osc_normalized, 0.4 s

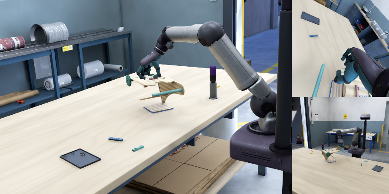R 616 21 200, 1 0 -100, 68 73 1, 22, tips 16 20 106, 17 72 107, 7 44 72, -10 40 64, -21 39 58. Base. Camera -430 1381 622, 59 -75 -28, -79 -60 -6

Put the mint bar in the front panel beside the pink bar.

[-0.239, 0.471, -0.146, 0.002, 0.006, -0.235, 0.50, 0.000, -0.022, 0.002, -0.004, 0.028, 0.008, 0.000, 0.000, 0.018, 0.000, 0.000, 0.020, -0.003, 0.000, 0.018, 0.000, 0.000, 0.000]
